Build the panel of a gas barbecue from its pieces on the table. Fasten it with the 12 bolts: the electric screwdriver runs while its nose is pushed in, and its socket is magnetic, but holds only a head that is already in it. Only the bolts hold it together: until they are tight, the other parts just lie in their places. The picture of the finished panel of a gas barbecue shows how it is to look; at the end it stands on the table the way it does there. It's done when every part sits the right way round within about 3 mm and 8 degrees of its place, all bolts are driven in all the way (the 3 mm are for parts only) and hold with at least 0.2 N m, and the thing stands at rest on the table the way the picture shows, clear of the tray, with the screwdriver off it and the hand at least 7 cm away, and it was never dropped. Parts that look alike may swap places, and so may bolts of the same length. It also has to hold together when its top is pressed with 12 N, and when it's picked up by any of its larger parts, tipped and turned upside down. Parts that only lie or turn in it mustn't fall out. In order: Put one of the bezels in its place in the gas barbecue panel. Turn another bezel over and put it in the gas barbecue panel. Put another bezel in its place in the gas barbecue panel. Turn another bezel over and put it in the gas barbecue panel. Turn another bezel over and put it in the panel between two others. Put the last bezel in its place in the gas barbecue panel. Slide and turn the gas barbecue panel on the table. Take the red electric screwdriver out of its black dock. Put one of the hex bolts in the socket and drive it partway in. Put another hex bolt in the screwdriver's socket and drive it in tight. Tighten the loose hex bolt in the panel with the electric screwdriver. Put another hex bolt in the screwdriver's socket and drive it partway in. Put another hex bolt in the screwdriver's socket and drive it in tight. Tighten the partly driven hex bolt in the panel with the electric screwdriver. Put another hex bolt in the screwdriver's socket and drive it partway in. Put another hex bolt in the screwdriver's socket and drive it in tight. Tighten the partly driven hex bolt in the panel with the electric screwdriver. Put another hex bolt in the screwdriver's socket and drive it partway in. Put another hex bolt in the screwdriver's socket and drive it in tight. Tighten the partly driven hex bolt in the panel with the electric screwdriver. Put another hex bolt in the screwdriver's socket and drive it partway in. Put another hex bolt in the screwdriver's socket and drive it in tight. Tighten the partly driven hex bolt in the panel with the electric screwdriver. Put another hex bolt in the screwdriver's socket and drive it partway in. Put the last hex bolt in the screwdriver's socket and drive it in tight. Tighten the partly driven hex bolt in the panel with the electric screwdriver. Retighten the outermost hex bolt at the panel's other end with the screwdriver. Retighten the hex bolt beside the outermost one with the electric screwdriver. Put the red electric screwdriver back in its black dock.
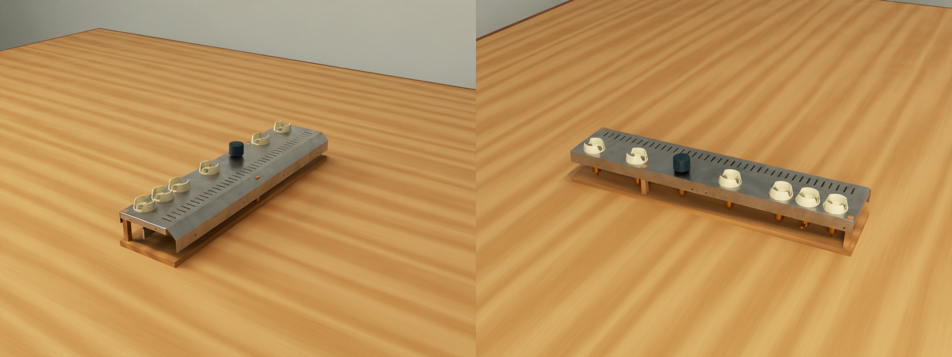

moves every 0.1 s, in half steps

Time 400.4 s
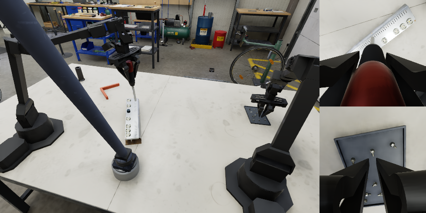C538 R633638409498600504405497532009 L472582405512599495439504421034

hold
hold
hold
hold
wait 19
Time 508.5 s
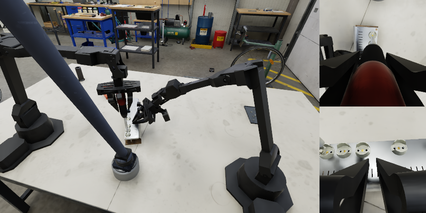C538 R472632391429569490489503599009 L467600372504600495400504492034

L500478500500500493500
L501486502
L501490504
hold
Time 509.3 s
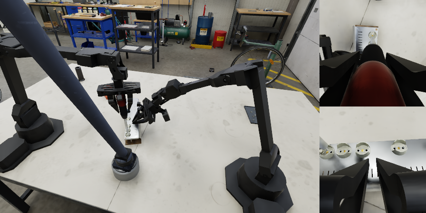C538 R472632391429569490489503599009 L467601373504600495400504492034

hold
hold
hold
hold
hold
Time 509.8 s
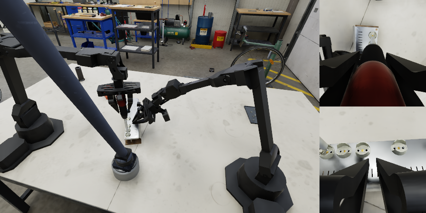C538 R472632391429569490489503599009 L467601373504600495400504492034

hold
hold
hold
hold
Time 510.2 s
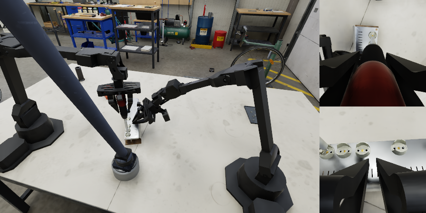C538 R472632391429569490489503599009 L467601373504600495400504492034

hold
hold
hold
hold
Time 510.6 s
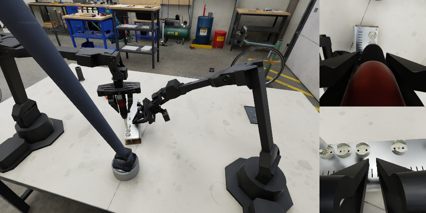C538 R472632391429569490489503599009 L467601373504600495400504492034

hold
hold
hold
hold
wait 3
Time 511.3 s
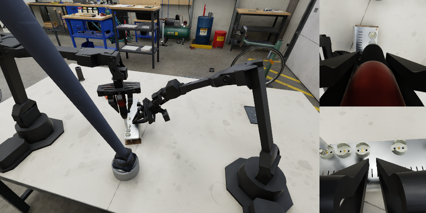C538 R472632391429569490489503599009 L467601373504600495400504492034

hold
hold
hold
L502480503
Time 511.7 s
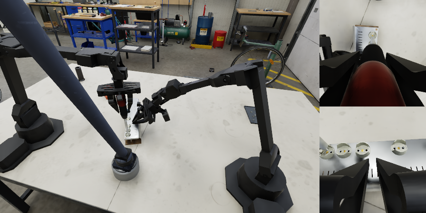C538 R472632391429569490489503599009 L467601373504600495400504492034

L502482503
L502486503
hold
hold
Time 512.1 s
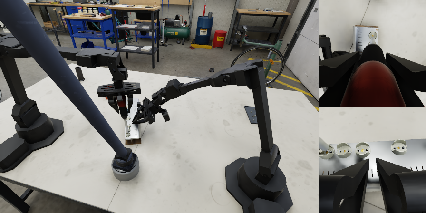C538 R472632391429569490489503599009 L467602373505600495400504491034

hold
L501480504501500494500
hold
hold
hold
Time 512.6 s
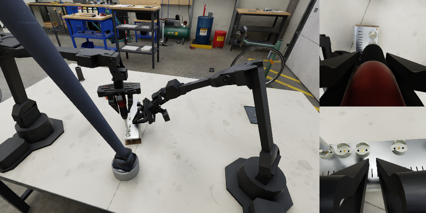C538 R472632391429569490489503599009 L467602373505600496400504491034

hold
hold
hold
hold
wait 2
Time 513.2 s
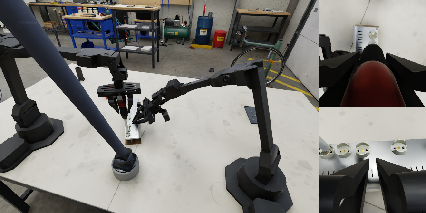C538 R472632391429569490489503599009 L467602373505600496400504492034

hold
hold
hold
hold
hold
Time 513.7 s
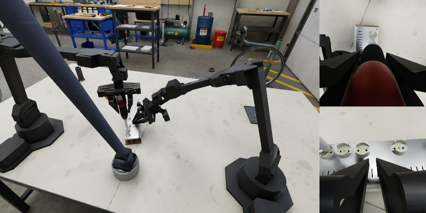C538 R472632391429569490489503599009 L467602373505600496400504491034

hold
hold
hold
hold
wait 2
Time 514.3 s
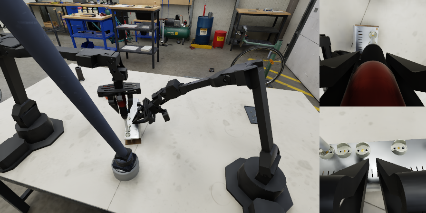C538 R472632391429569490489503599009 L467602373505600496400504491034

hold
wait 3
L501480502
L501484502
L502488499
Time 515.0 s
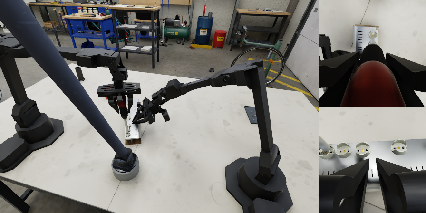C538 R472632391429569490489503599009 L467602373504600496400504491034

hold
L502488499
hold
L502484499
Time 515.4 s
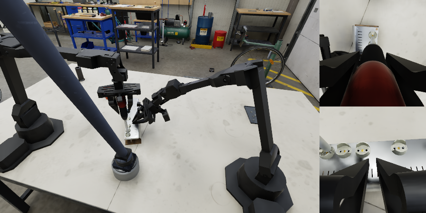C538 R472632391429569490489503599009 L467603373504600496400504491034

hold
hold
hold
hold
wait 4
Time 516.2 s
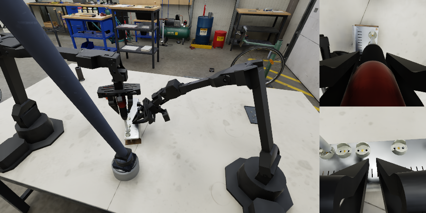C538 R472632391429569490489503599009 L467603373504600496400504491034

hold
hold
hold
hold
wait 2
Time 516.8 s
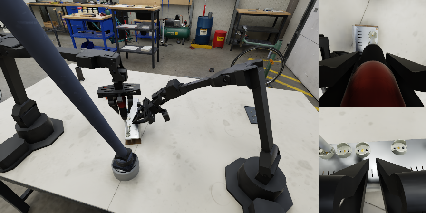C538 R471632391429569490489503599009 L467603373504600496400504491034

hold
hold
hold
hold
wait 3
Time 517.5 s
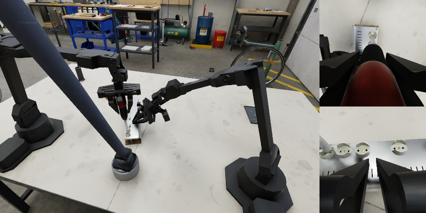C538 R471632391429569490489503599009 L467603373504600496400504491034

hold
hold
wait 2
L503488500
L503492500
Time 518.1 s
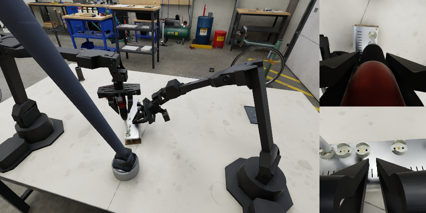C538 R471632391429569490489503599009 L467603373504600496400504491034

hold
hold
L503486500
hold
hold
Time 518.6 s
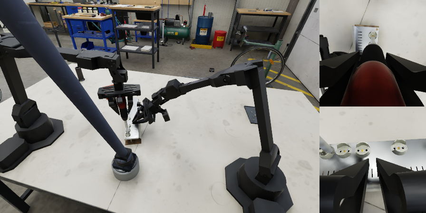C538 R471632391429569490489503599009 L467604373505600496400504491034

hold
hold
hold
hold
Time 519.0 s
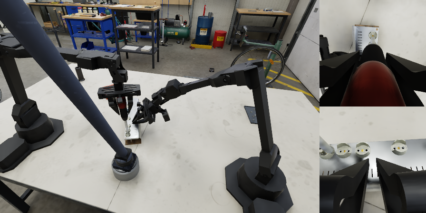C538 R471632391429569490489503599009 L467604373505600496400504491034

hold
hold
hold
hold
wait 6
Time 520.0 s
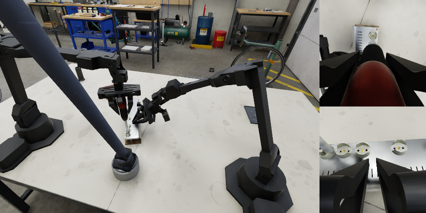C538 R471632391429569490489503599009 L467604373505600496400504491034

hold
hold
hold
hold
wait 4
